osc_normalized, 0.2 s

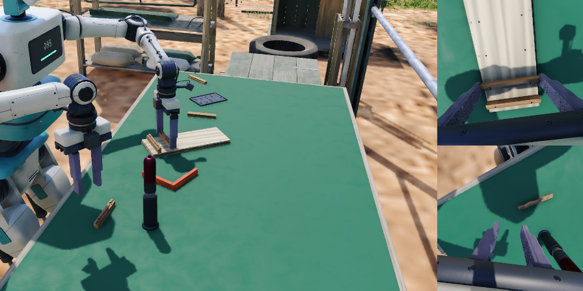R 381 -329 927, 0 0 -100, 57 82 0, 44. L 458 212 799, 0 -1 -100, 57 -82 1, 119. Base. Camera 804 -1293 1598, -9 88 -47, 99 13 6

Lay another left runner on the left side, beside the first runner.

[0.000, 0.000, 0.000, 0.000, 0.000, 0.000, 0.31, -0.002, 0.000, -0.025, 0.000, 0.000, 0.000, -0.71, 0.000, 0.000, 0.000]
